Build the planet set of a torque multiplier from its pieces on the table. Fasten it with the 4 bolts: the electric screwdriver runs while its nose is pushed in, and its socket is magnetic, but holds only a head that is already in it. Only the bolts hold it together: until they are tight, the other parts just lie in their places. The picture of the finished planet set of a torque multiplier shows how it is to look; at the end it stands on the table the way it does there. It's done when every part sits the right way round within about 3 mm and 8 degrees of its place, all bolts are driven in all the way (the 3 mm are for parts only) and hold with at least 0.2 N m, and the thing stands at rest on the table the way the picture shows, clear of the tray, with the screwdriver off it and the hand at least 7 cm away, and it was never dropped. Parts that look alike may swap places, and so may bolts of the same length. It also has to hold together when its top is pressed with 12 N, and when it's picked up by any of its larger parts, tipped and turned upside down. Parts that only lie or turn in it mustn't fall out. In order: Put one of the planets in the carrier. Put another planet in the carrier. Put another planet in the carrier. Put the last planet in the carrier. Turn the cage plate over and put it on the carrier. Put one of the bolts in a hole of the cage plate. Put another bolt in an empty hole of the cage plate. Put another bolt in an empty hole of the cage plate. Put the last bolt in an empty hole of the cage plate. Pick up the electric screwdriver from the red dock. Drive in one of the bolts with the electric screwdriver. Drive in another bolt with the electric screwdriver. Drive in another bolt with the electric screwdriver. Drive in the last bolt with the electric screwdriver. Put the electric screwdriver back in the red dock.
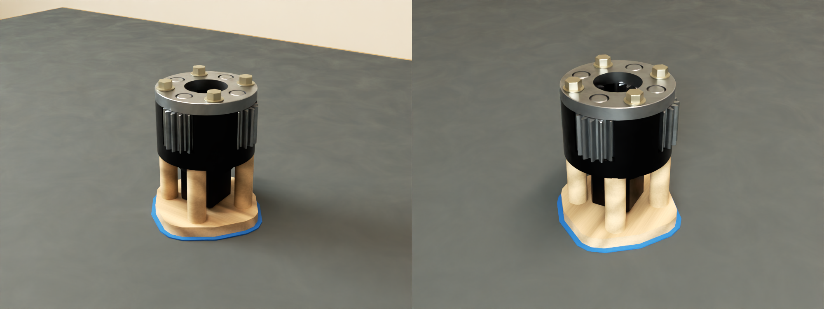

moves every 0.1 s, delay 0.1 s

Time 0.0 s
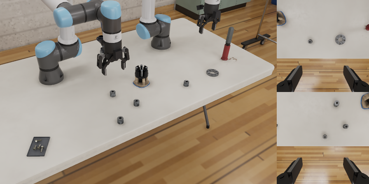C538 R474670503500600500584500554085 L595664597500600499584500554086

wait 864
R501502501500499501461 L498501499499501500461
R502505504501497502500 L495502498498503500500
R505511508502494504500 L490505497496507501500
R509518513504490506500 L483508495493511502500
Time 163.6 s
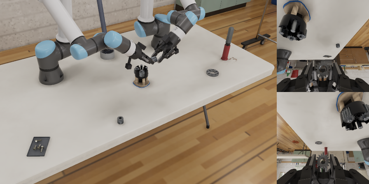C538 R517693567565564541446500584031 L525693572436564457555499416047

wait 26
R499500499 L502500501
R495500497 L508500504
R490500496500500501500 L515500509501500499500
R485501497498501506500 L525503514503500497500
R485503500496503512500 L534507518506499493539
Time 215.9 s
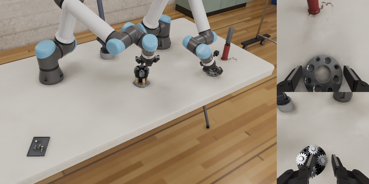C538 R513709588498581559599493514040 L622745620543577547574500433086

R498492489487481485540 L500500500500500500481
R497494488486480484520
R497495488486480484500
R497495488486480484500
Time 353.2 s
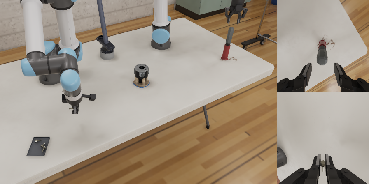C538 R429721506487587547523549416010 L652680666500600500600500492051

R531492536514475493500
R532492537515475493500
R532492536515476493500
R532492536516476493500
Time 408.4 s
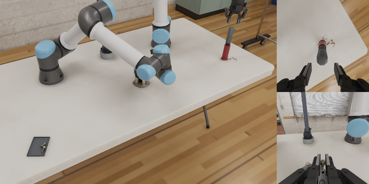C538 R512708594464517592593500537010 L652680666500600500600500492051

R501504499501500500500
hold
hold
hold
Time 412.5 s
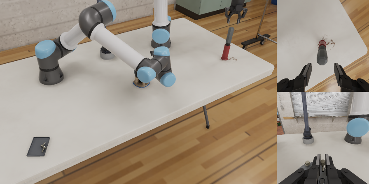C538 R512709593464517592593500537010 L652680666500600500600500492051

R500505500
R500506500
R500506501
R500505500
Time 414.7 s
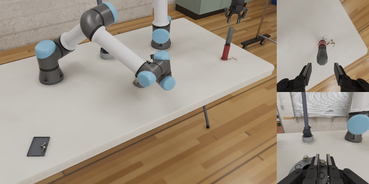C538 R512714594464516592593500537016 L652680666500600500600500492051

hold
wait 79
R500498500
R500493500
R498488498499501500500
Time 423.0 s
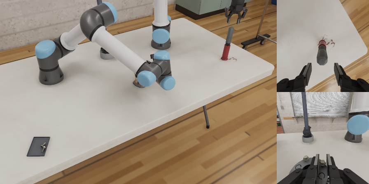C538 R512712594464516592593500537016 L652680666500600500600500492051

R492483491498501499500
R483484482496502499500
R473494472494503500500
R466504465492504500500
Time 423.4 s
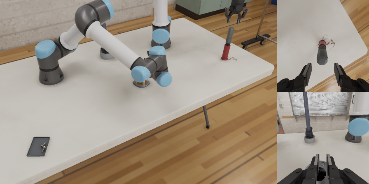C538 R505707586467521592594501534016 L652680666500600499600500492051

R463507462491505500500
R462506461490505499500
R463507461490504499500
R462507461490504500500
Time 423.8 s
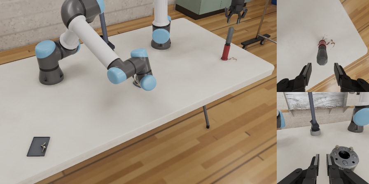C538 R489710569475533591597504526016 L652680666500600499600500492051

R463507462491504500500
R463506462490504499500
R462507461490504499500
R462508461490504500500
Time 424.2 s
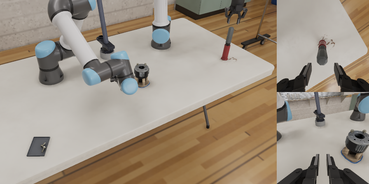C538 R473713551482545587598505518016 L652680666500600499600500492051

R463508461491504500500
R463507460491504500500
R463508460490504500500
R463508460490504500500
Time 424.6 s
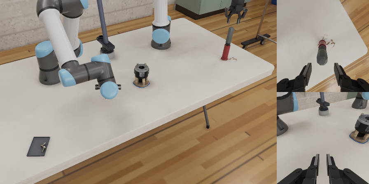C538 R457717534488556582599507510016 L652680666500600499600500492051

R463507461490504500500
R463507461491504500500
R463506461491504500500
R463506460491504500500
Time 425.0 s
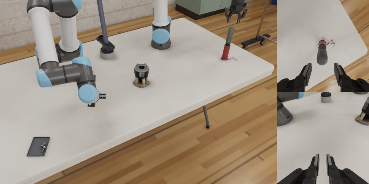C538 R441720516495566575600507501016 L652680666500600499600500492051

R463506460490504500500
R463507460490504500500
R463507461491504500500
R461508461491504500500
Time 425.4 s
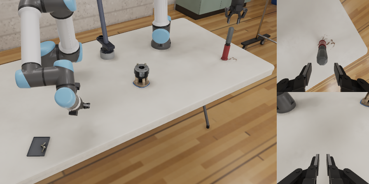C538 R425723499500576565600505494016 L652680666500600499600500492051

R462508460490505500500
R463507461490505500500
R462506460491504500500
R463506461491504500500
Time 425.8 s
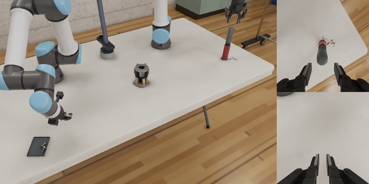C538 R409726481505584555599503486016 L652680666500600499600500492051

R463507461491505500500
R466509464491504500500
R473514471493503500500
R482518479495502500500
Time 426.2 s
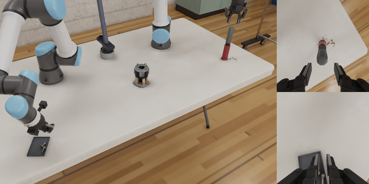C538 R395730466509589544598500479016 L652680666500600499600500492051

R492516489
R498512497
R500506500
hold
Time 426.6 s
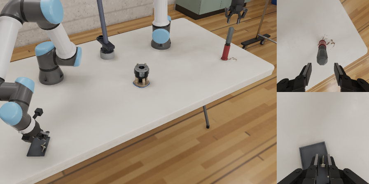C538 R393735463510590542598500478016 L652680666500600500600500492051

hold
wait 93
R500501500500500500494
R501503500
R501505499500501500500
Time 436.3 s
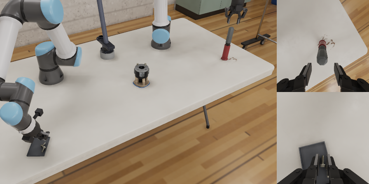C538 R393735463509590542598500478010 L652680666500600500600500492051

R500506500
R499506500
R500506500
R500506500
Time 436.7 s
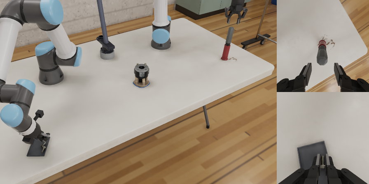C538 R393738463510590542597500478010 L652680666500600500600500492051

R500506500499501500500
R500505500
R500505500
R500505500
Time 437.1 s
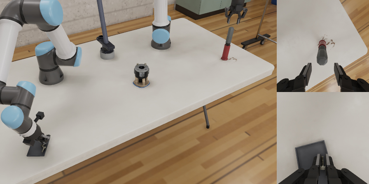C538 R393740463510591541597500477010 L652680666500600500600500492051

R500504500
R500503500
R500500500
hold
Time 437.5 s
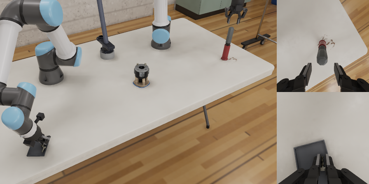C538 R393742463510591541597499477010 L652680666500600500600500492051

hold
hold
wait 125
R500500500500500500496
hold
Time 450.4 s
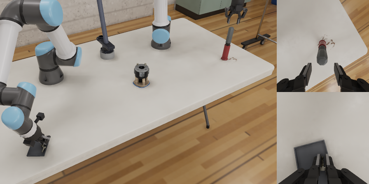C538 R393741463510591541597500477005 L652680666500600500600500492051

hold
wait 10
R499500500500501500500
R498500500500503500500
R496500501500506500500
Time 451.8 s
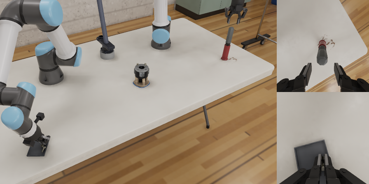C538 R392741463511591541597500475005 L652680666500600500600500492051

R495500501501509500500
R493500501501511500500
R492500502500512500500
R493500501499510500500
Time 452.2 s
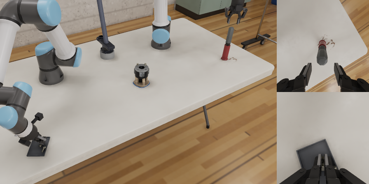C538 R389741464517590539592500460005 L652680666500600499600500492051

R497500500500506500500
R498500500500503500500
R499500500500502500500
hold
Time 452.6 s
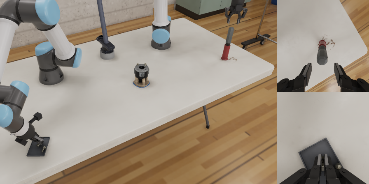C538 R388741464520591538589500454005 L652680666500600500600500492051

R500500500
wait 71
R500500500500500500511
hold
hold
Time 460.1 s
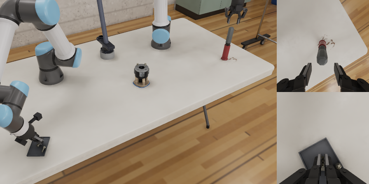C538 R388741464520590538589500454016 L652680666500600500600500492051

hold
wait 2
R500497500
R500491500
R502486499497498501500
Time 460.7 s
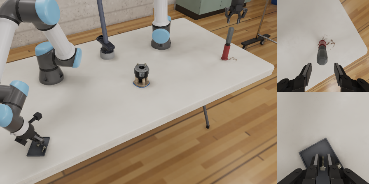C538 R388740464520590538589500454017 L652680666500600500600500492051

R505486497491494503500
R509490495486490506500
R511495494482488508500
R512499494481488508500
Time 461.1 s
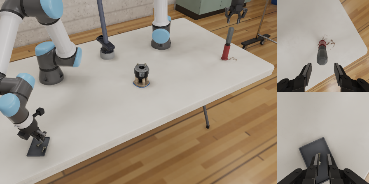C538 R392735462509597522594499466017 L652680666500600500600500492051

R510501494483489507500
R508502495487492506500
R505501497491495504500
R503500499495497502500
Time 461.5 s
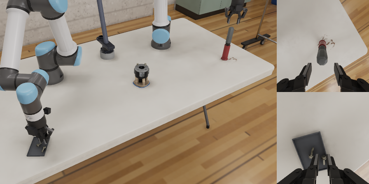C538 R395736460500600503597501478017 L652680666500600500600500492051

hold
hold
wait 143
R500501500
R499504499500499500500
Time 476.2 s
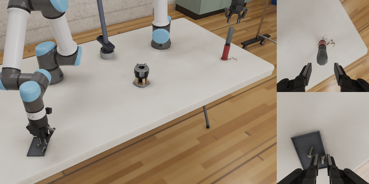C538 R396736460499600501598501479017 L652680666500600500600500492051

R499509499
R499512499
R500513499
R500510500
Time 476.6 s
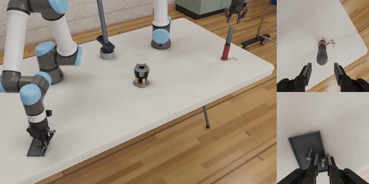C538 R395740459499600501598501480017 L652680666500600500600500492051

R500506500
R499503500
hold
hold
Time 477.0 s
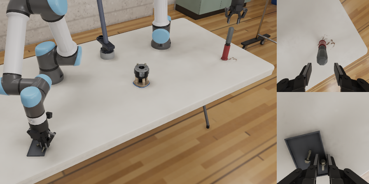C538 R395742459499600501598501480017 L652680666500600500600500492051

R500500500500500500483
hold
hold
hold
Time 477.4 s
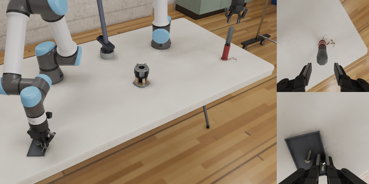C538 R395742459499600501598501480009 L652680666500600500600500492051

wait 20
R500498500
R500491501
R502483503
R508477509503499500500
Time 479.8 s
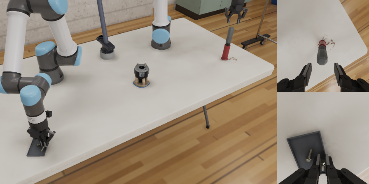C538 R395738460499600501598501480009 L652680666500600500600500492051

R517476518507498499500
R526481528510497499500
R533487536513497500500
R536490539514497500500
